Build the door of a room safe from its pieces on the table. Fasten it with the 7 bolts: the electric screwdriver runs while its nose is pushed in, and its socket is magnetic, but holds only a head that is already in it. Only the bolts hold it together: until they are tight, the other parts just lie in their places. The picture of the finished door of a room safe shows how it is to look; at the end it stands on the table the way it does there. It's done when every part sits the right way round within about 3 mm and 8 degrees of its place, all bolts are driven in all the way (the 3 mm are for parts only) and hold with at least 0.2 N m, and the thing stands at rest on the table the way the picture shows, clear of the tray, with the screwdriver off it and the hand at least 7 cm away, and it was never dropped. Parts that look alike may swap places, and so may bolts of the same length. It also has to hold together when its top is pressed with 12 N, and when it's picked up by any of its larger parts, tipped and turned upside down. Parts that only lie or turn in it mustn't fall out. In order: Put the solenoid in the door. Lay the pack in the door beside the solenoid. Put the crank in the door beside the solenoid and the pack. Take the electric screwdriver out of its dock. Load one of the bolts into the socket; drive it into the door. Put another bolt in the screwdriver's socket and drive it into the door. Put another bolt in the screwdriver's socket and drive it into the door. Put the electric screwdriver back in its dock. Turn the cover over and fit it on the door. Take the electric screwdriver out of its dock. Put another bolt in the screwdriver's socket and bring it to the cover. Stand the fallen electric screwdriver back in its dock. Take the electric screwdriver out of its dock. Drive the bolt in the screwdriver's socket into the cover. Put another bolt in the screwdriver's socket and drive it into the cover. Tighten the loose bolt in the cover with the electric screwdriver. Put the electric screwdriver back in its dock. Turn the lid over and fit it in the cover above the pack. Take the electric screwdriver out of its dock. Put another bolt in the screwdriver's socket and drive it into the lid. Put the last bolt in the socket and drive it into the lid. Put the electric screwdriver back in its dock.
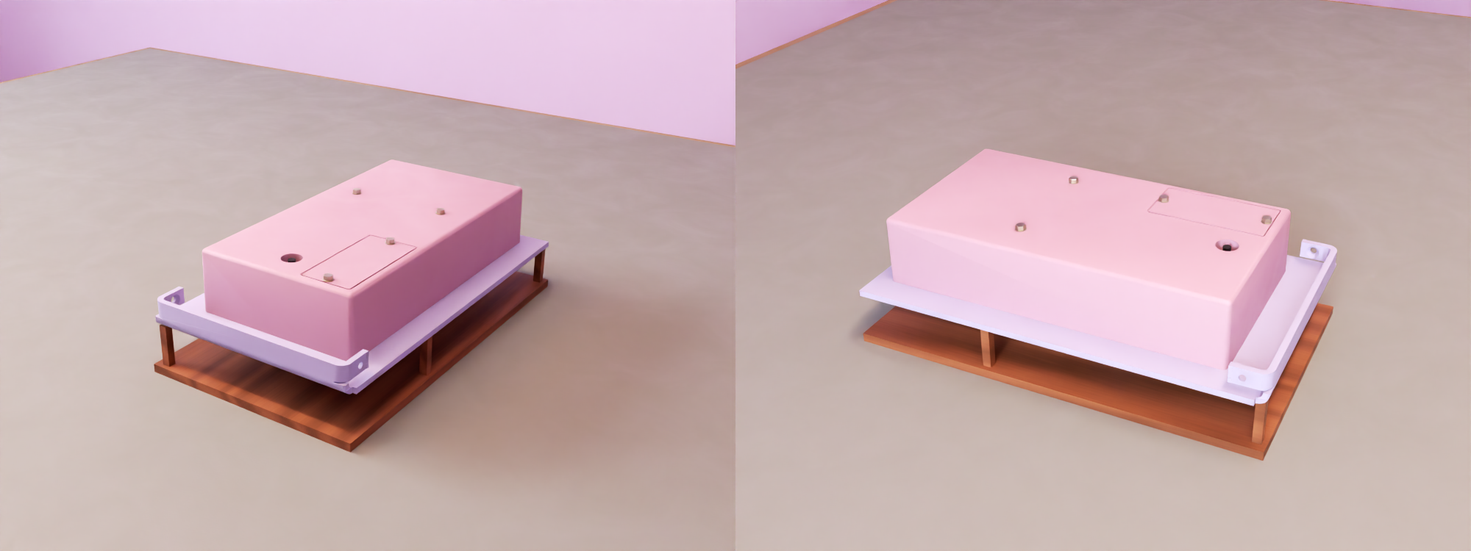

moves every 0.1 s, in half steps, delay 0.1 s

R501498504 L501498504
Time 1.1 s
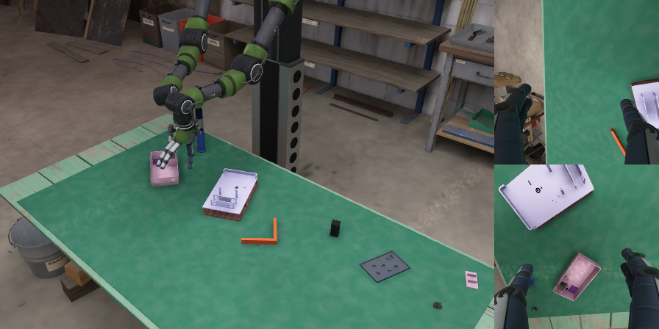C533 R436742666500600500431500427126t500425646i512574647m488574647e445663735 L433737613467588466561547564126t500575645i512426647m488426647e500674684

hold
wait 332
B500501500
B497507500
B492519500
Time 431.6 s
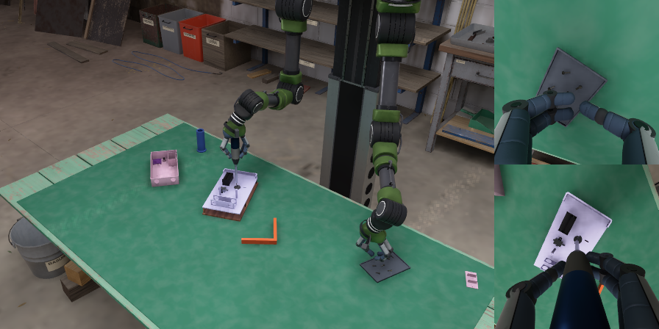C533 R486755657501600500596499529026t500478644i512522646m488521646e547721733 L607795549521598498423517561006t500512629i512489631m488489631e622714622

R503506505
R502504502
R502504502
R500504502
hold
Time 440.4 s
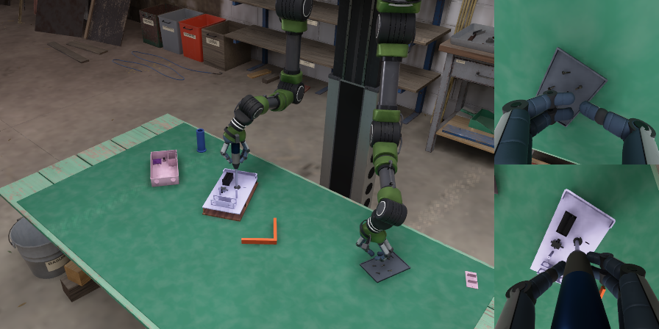C533 R486761657501600500596499529026t500479644i512522646m488521646e548721734 L607795549521598498423517561006t500512629i512489631m488489631e622714622

hold
hold
hold
hold
hold
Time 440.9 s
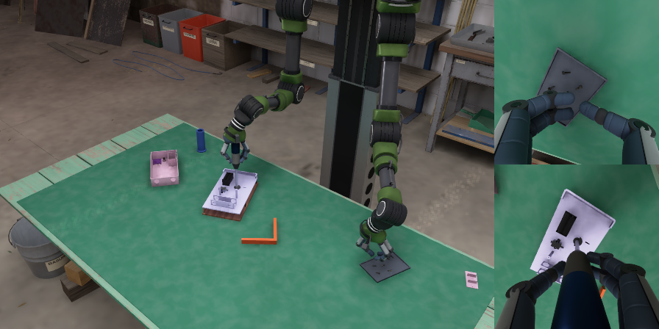C533 R486761657501600500596499529026t500479644i512522646m488521646e548721734 L607795549521598498423517561006t500512629i512489631m488489631e622714622

hold
hold
hold
hold
hold
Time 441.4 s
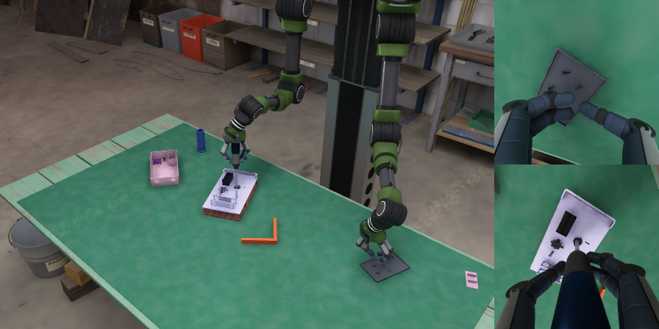C533 R486761657501600500596499529026t500479644i512522646m488521646e548721734 L607795549521598498423517561006t500512629i512489631m488489631e622714622

R499506504
R500514502
R500522502
R502526502
R501524504
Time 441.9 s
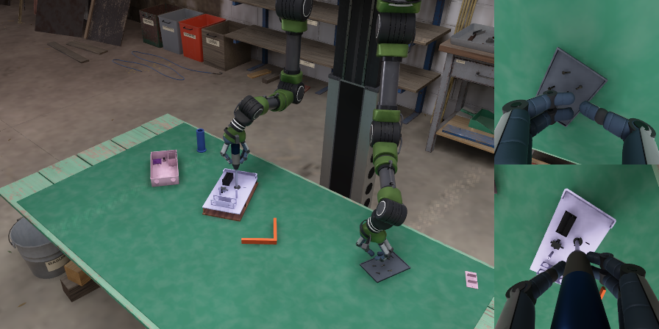C533 R486762657501600500596500529026t500479644i512522646m488521646e548721734 L607795549521598498423517561006t500512629i512489631m488489631e622714622

R501524504i500484495
R499524504
R499524504
Rt500518493
R501526506
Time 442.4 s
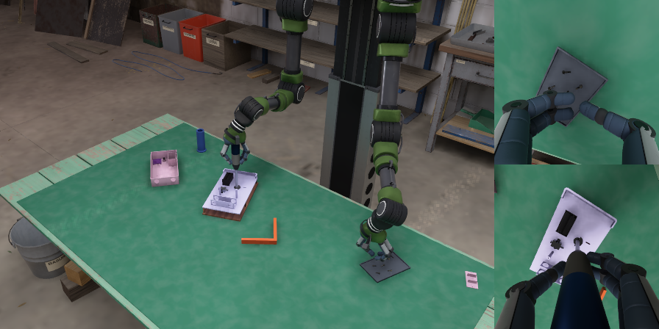C533 R486762657500600500596500529026t500479644i512522645m488521645e548721734 L607796549520598498423517561006t500512629i512489631m488489631e622714622

hold
hold
hold
hold
hold
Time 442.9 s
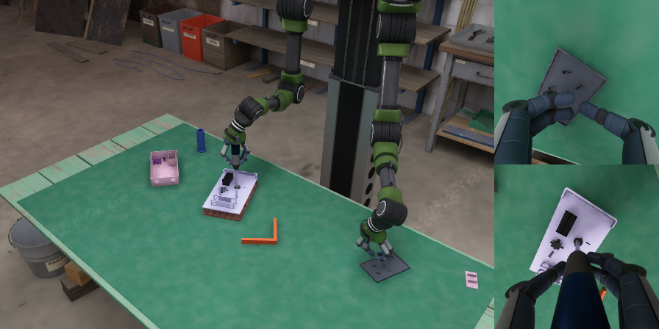C533 R486762657500600500596500529026t500479643i512523645m488521645e548721734 L607795549520598498423517561006t500512629i512489631m488489631e622714622

hold
R501526504
hold
hold
hold
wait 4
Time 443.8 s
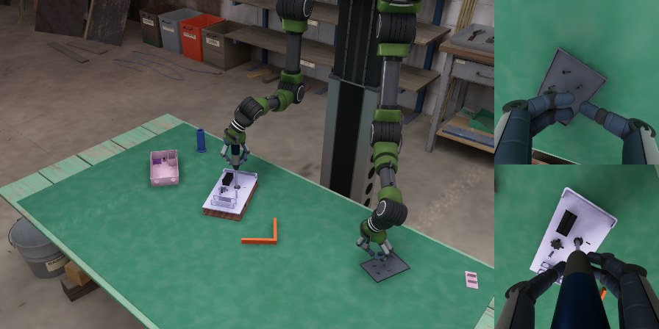C533 R486762657500600500596500529026t500479643i512523645m488521645e548721733 L607795549520598498423517561006t500512629i512489631m488489631e622714622

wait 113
R501516506 L500506500
R501498506 L504516501500502500500
R501480506 L506530499500504500500
R501462506 L508538499500506500500
R501452504 L508542499500506500500
R502448502 L508538503500506500500
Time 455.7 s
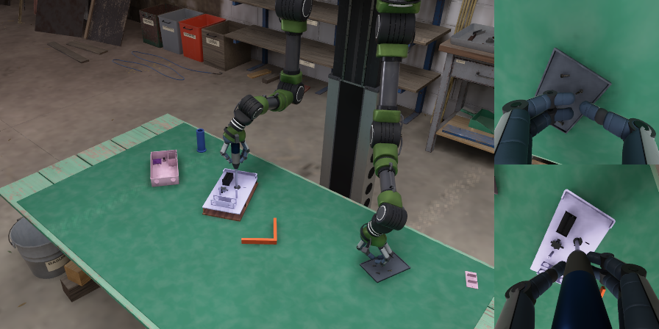C533 R486759657501600500596499529026t500479644i512523646m488521646e548722734 L608801549521598498424517563006t500512629i512489631m488489631e622713619

R502460502 L505534505
R502476502 L502526502
L500518502
hold
hold
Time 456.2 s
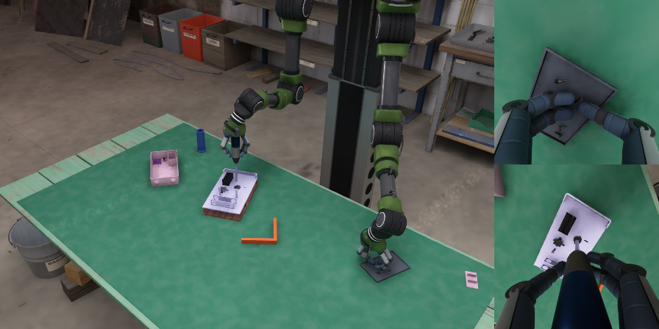C533 R486754657501600500596499528026t500479644i512523646m488521646e547721733 L609806549520598498425517565004t500510628i512489631m488489631e622712617

Lt500502502
hold
Lt500503503
hold
Lt500504504
hold
hold
Lt500505504
hold
hold
Lt500506504
hold
Lt500506505
Lt500507505
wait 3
Lt500507505
Lt500508505
hold
hold
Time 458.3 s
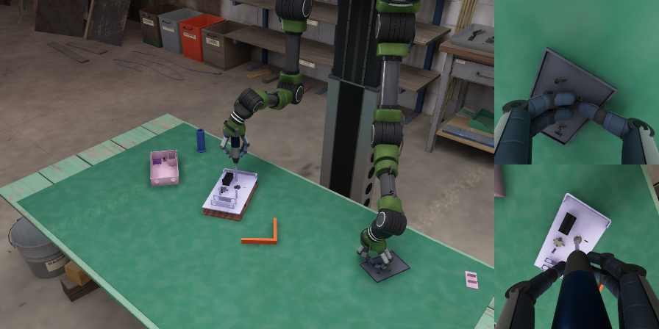C533 R486754657501600500596499529026t500479644i512523646m488521646e547721732 L609805549520598498425517564005t500511629i512489631m488489631e622712617

Lt500508505
L501506504
L501504504t500506505i500501500m500501500
L501502504t500497502i500505500m500505500
Lt500496500
L502504502t500495500i500505500m500505500
Lt500498499i500502499m500501499
R502496502 Lt500495497i500504498m500504498
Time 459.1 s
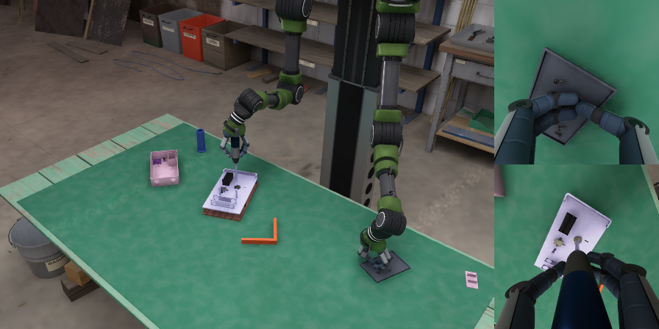C533 R486754657501600500596499528026t500479644i512523646m488521646e547721733 L609806549520598498426517565000t500506629i512494631m488494631e622712617

Lt500491494i500507496m500507496
L502498502t500490493i500508495m500508495
Lt500492495i500507496m500507496
L502496502t500493496i500506497m500506497
hold
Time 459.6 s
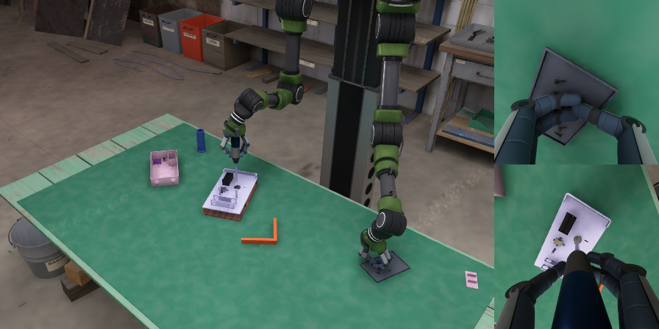C533 R486754657501600500596499529026t500479644i512523646m488521646e547721733 L609806549520598498425517564000t500503627i512497629m488497629e622712617

Lt500494496
Lt500495497i500505498m500505498
L500496502
L500494502t500496498i500504498m500504498
L500492502t500497498i500503498m500503498
L502490502
hold
L502494502
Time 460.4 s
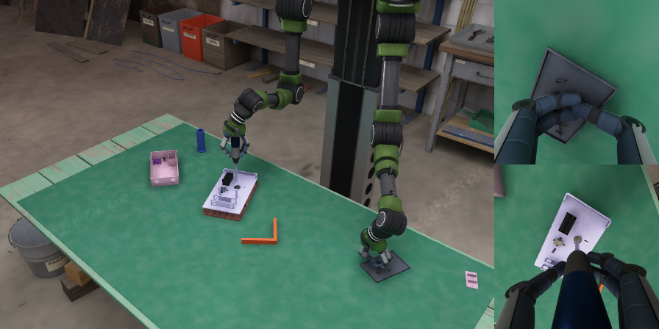C533 R486754657501600500596499529026t500479644i512523646m488521646e547721733 L609804549520598498425517564000t500503628i512497630m488497630e622712618

hold
hold
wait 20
R502488500 L498492502t500495498i500504498m500504498
R505472495499502496500 L496478501501500504500t500495497
R512458476495506491500 L485464503501502508500t500496498
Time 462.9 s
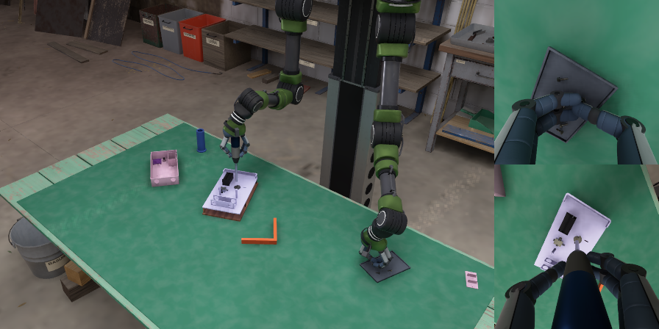C533 R486753657501600500596499528026t500479644i512523646m488521646e547721732 L609803549520598498425517564000t500503628i512497630m488497630e622713618

R524458445493510482500 L467454504501504516500t500498499i500502499m500503499
R533468415490514474500 L448452509502506523500
R538482391489518470500 L433452510503506527500m500502499
R540492379490520466500 L425456511505508529500t500499500
R540498375488520465500 L423458511505508529500
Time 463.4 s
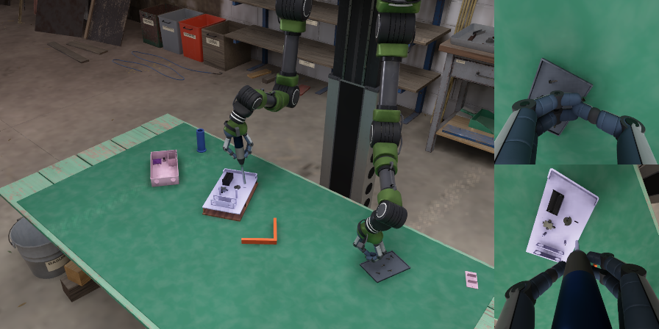C533 R492748641516598493597485520026t500479644i512523646m488521646e540720719 L599795550506600499426505567000t500503628i512497630m488496631e622714621

R545500374488520465500 L423460511505508531500i500501499
R545502374488522465500 L425460511503506531500t500500499m500501499
R547504374488522467500 L425462511503506531500
R544504376488522467500 L423462513503506531500t500498499m500503499
R544504376486520467500 L421462510503508529500t500495497i500504497m500505497
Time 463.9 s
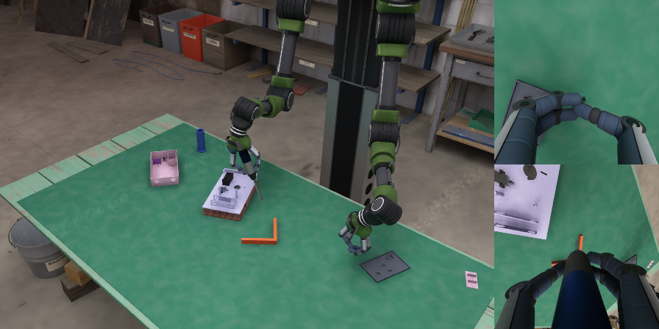C533 R501749615537591483593464508026t500479644i512523646m488521646e533715702 L583788552486599502430489571000t500504628i512497630m488496630e620714621

R544504376486520465500 L421462510503508529500
R545504374486520465500 L421462508505508531500t500497498i500503498m500503498
R545504374486522465500 L423464511505506531500
R544504376486522467500 L423464511505506531500
R544504380488522467500 L421466512503506529500
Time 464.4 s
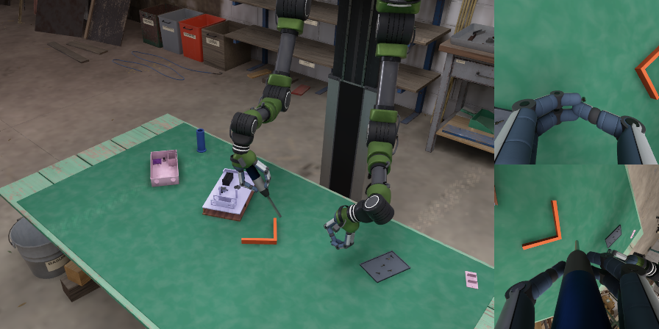C533 R511750590554579469583444500026t500479644i512523646m488521646e528706687 L567781553467594505437474573000t500503628i512497630m488497630e618713619

R544506390487520469500 L421468512503508529500
R539508405489518472500 L427472511503506527500
R533510427490514478500 L437480509502506525500
R527512450493510484500 L448490509502504521500
R519510471 L460498507501504516500
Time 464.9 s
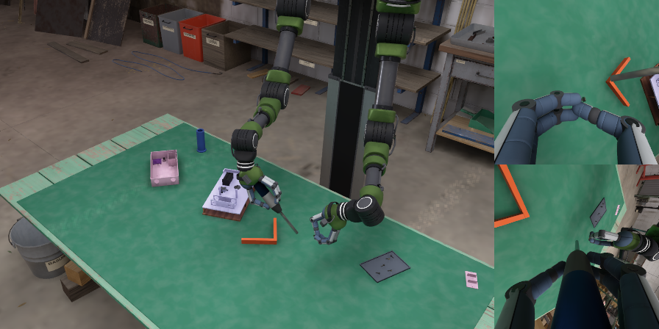C533 R519752571563566458571429495026t500479644i512522646m488521646e526698675 L553776555451587509446462575000t500503628i512497630m488497630e615711617

R512506488 L472506507
L483510505
hold
hold
hold
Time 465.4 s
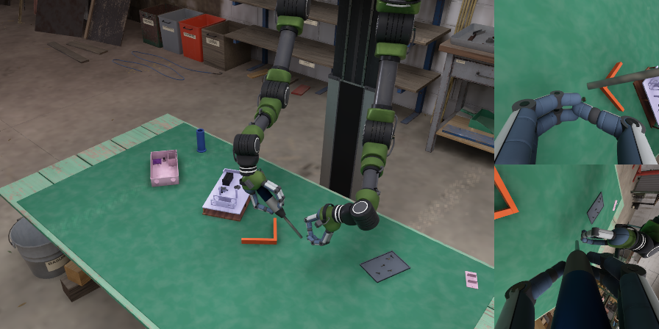C533 R520754569563564457570428495026t500479644i512522646m488521646e526697674 L549778555448585510448460575000t500503628i512497630m488497630e614710615

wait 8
Rt500518494
hold
hold
Rt500519493
Rm500487495
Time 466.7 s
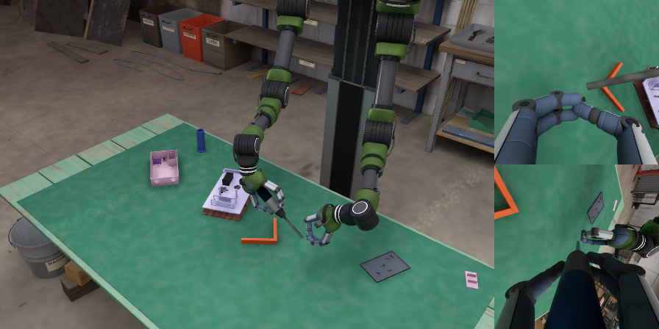C533 R520754569563564457570428495026t500478644i512522646m488520646e526697674 L549778555448585510448460576000t500503628i512497630m488497630e614710615

Rt500520492
hold
hold
hold
hold
hold
hold
hold
hold
hold
hold
hold
hold
hold
hold
hold
Rm500487496
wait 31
Rm500488496
hold
hold
hold
hold
hold
Rt500521492
hold
hold
hold
hold
hold
hold
hold
hold
hold
hold
hold
hold
hold
hold
Rt500521491
hold
hold
hold
Rt500520492
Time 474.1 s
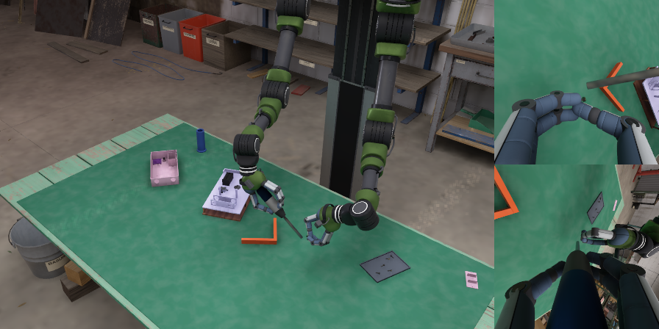C533 R520754569563564457570428495026t500478644i512522646m488520646e526697674 L549778555448585510448460576000t500503628i512497630m488497630e614710615

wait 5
L500498502502500502500
L496502499505502509500
L494504497507504516500
L493504495509504520500
L491504494509504520500
L491502496509504518500
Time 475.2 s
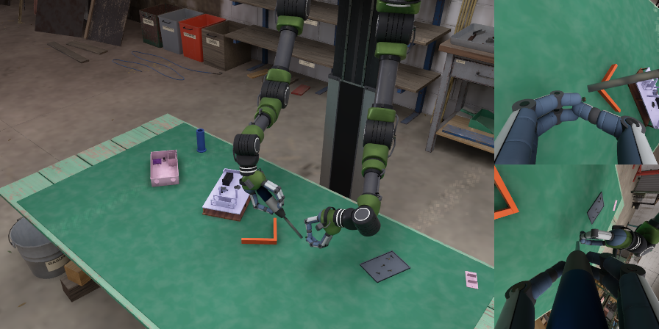C533 R520754569563564457570428495026t500478644i512522646m488520646e526697674 L548779554440579514454452574000t500503628i512497630m488497630e613706608

L490500498506502513500
L488496500
L489494502
L491492505
L495492505
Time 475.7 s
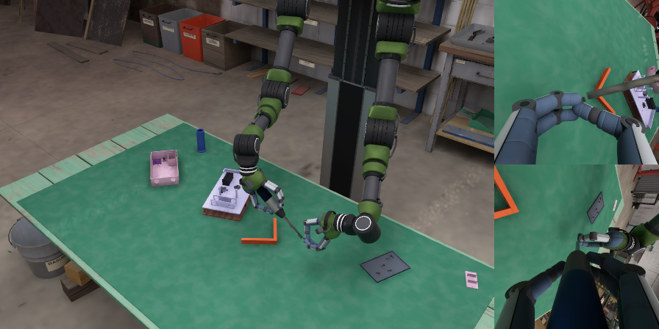C533 R520753569563564457570428495026t500478644i512522646m488520646e527697674 L546778553436575517458447573000t500503628i512497630m488497630e611702602

L497494506
L497496506
hold
L499498506
L499498506
L499498506496502497500
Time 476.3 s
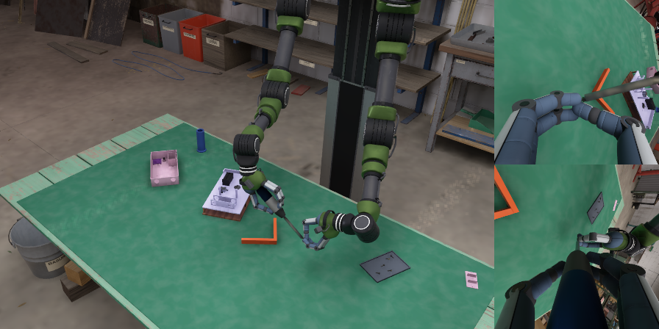C533 R520754569563564457570428495026t500478644i512522646m488520646e526697674 L545778553436575517458447573000t500503628i512497630m488497630e611702603

L499496506491504492500
L501494504486504487500
L502494502481506482500
L502492502479506482500
L502494502479506482500
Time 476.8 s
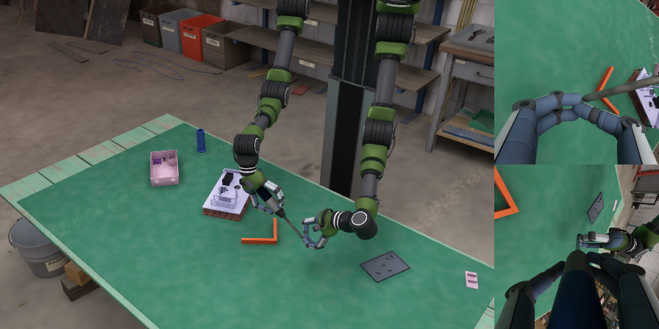C533 R520753569563564457570428495026t500478644i512522646m488520646e526697674 L545778553442580513456456578000t500503628i512497630m488497630e611706608

L502494502482504485500
hold
hold
hold
hold
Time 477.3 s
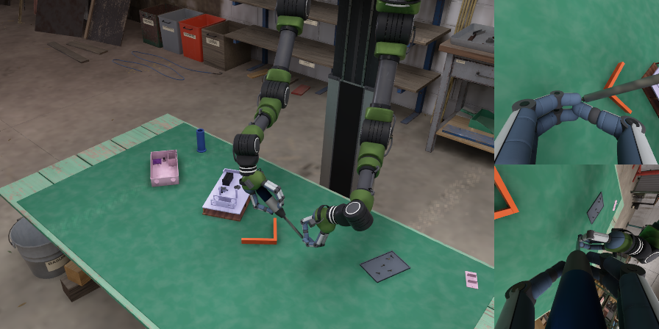C533 R520754569563564457570428495026t500478644i512522646m488520646e526697674 L546778553449586507455466583000t500503628i512497630m488497630e611708612

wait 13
L502496502498498502500
L500496502496496501500
L501496504493494505500
L499496504491490506500
L499498506486488510500
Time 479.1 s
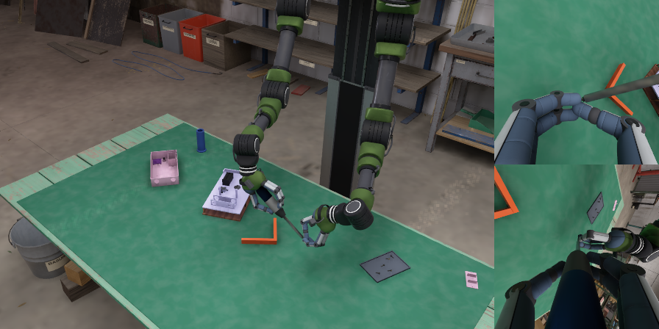C533 R520753569563564457570428495026t500478644i512522646m488520646e526697674 L545778553447585503453468582000t500503628i512497630m488497630e612710615

L499498506484486509500
L501500506484486511500
L501498506484484511500
L501500504484484511500
L499498504484484511500
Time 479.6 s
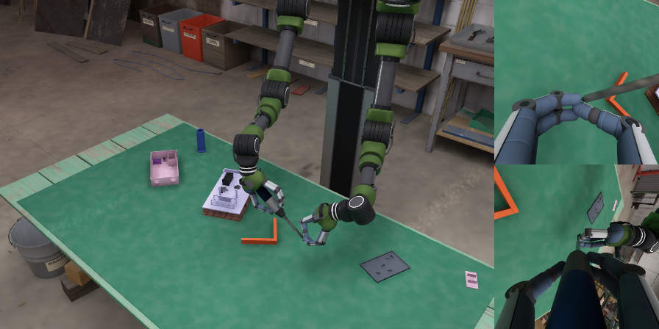C533 R520753569563564457570428495026t500478644i512522646m488520646e526697674 L545778553442580489447473580000t500503628i512497630m488497630e616714624

L499498504484486511500
L499498504484486511500
Rm500488497 L499500504484486511500
L499500504486486510500
L499498504488490508500
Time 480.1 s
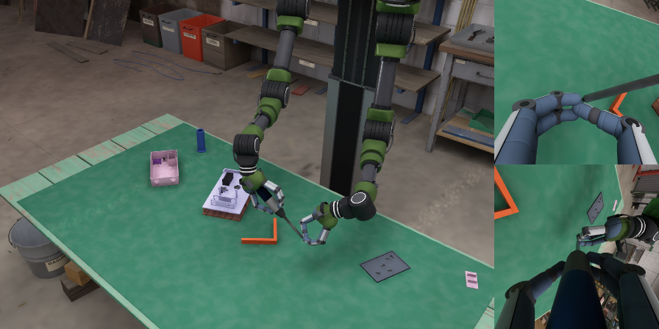C533 R520753569563564457570428495026t500478644i512522646m488521646e526697674 L545778553438574474441477577000t500503628i512497630m488497630e619717632

Rm500488496 L499498504493492507500
hold
hold
hold
hold
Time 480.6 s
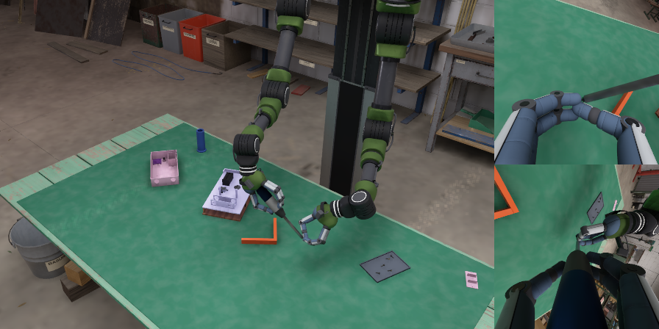C533 R520753569563564457570428495026t500478644i512522646m488521646e526697674 L545778553437572471439478576000t500503628i512497630m488497630e619718634

L499496504498500500500
hold
hold
hold
L502498502
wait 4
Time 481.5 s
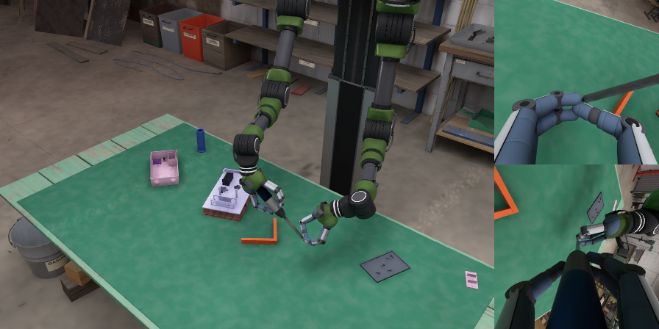C533 R520753569563564457570428495026t500478644i512522646m488521646e526697674 L545778553437571470439478576000t500503628i512497630m488497630e620718635

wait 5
L499498504498498502500
L499498504497496504500
L499498504493494505500
L499498504491490506500
L499498504486488508500
L499498504484486509500
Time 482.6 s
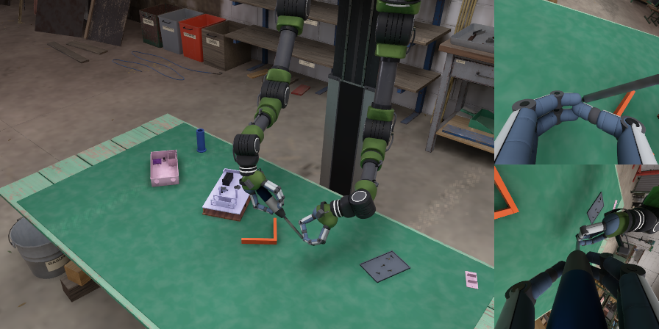C533 R520753569563564457570428495026t500478644i512522646m488521646e526697674 L545778553436568464437479575000t500503628i512497630m488497630e621719638

L499500504484486511500
L500500502484484511500
L499500504484484511500
L499498504484484511500
L499498504484484511500
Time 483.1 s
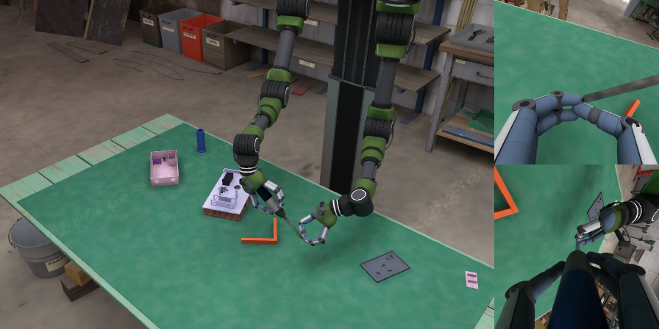C533 R520754569563564457570428495026t500478644i512522646m488521646e526697674 L544779552436560452431482570000t500503628i512497630m488497630e623720644

L499498504484486511500
L499500504484486511500
L501500504486488510500
L502500502488488508500
hold
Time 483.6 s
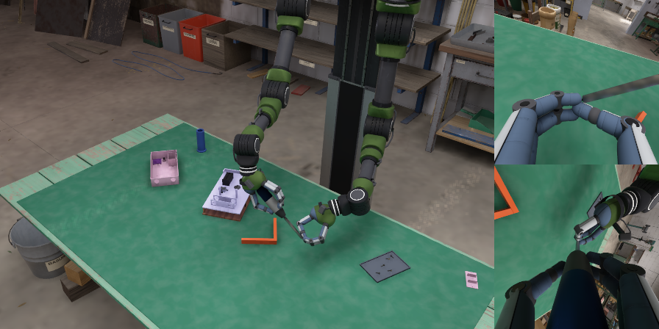C533 R520754569563564457570428495026t500478644i512522646m488521646e526696674 L544778552437550441426484565000t500503628i512497630m488497630e624721649

L501500504495496503500
L501498504498498502500
hold
hold
L500498502
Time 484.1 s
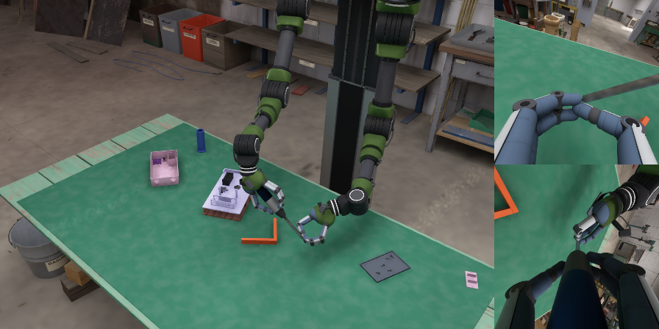C533 R520754569563564457570428495026t500478644i512522646m488521646e526696674 L544779552437547438425484564000t500503628i512497630m488497630e624721650

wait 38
L502500502t500498499i500502499
Lt500502500i500498500m500498500
Lt500507501i500493500m500493500
L500498502t500509501i500491500m500492500
Li500492500
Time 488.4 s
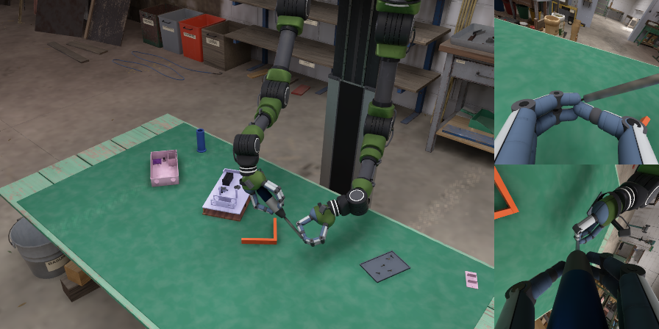C533 R520753569563564457570428495026t500478644i512522646m488521646e526696674 L545779552438547438425484564000t500507628i512494630m488493630e624721649

Lt500504501
Li500498501
hold
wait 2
L508496510t500499500i500502500
L522494524498504500500
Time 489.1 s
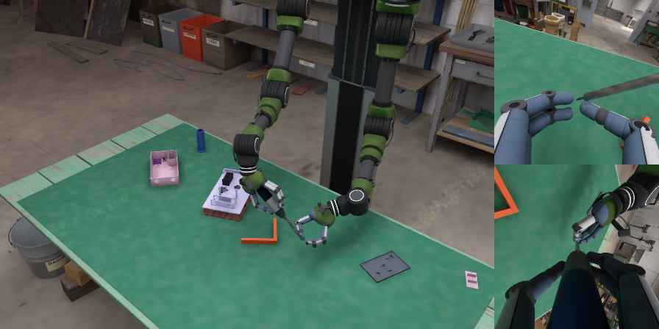C533 R520754569563564457570428495026t500478644i512522646m488521646e526697674 L545779553437547438425484564007t500512630i512488631m488489630e624721649

R494490509502500502500 L535492533495510495500
R482476523501498504500 L544494528490522490500
R468458541504494511500 L546500516485532483500
R456442565507488519500 L546504504481540480500
R448432586509484528500 L545506498480544478500
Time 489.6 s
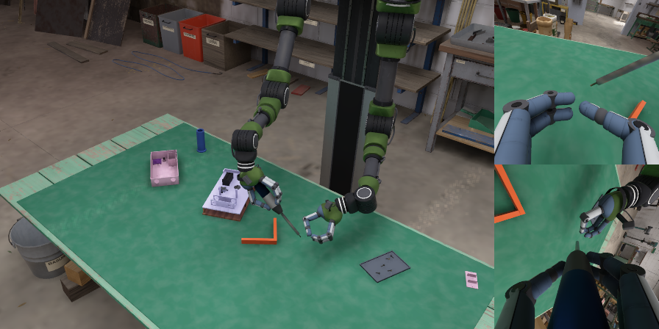C533 R516749574561568459573432496026t500478644i512522646m488521646e526699677 L552778557432547444434494575006t500512629i512489631m488489630e626721652

R443428604512482533500 L545508496480546478500
R438434619512480535500 L545508498480546478500m500501500
R437444627514480535500 L545508496480544478500
R434458632514478535500 L545508496480544476500
R433472634514478535500 L546508494480544476500
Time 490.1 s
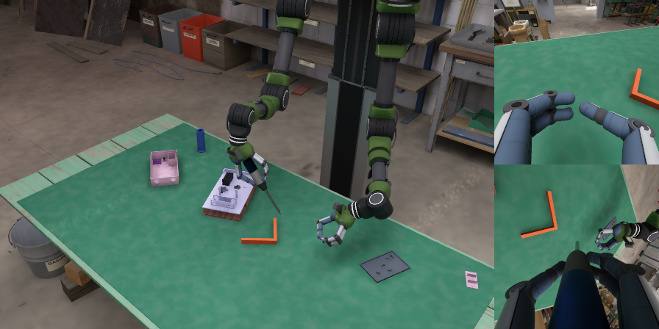C533 R504738595548583472587451501026t500478644i512522646m488521646e527706687 L561780556424550459460514591006t500512629i512489631m488489630e625720643

R433482636514478535500 L544510494482544476500
R433488636514480535500 L544510494482544476500
R435494637514480535500 L542510493480544476500
R435500635514480535500 L544508492480546476500
R437508635514478535500 L544508494480546478500
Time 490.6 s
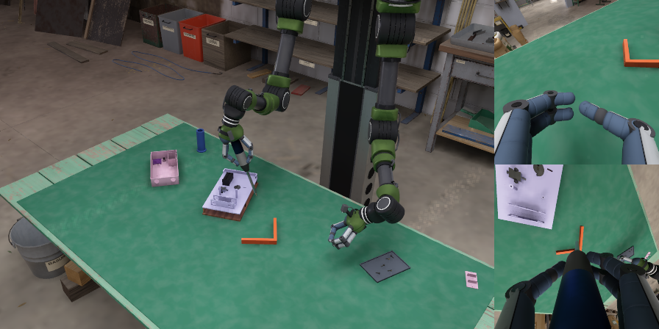C533 R490736621530594485595472510026t500478644i512522646m488521646e529713701 L569783555422558475492530595006t500512629i512489631m488489630e625718634

R437518635514478535500 L544506492480546478500
R438532633514478535500 L544508494480544478500
R439546627514480535500 L544508494480544476500
R443558614514482535500m500487496 L542508493480544476500
R455566592513484531500 L542510493480544476500
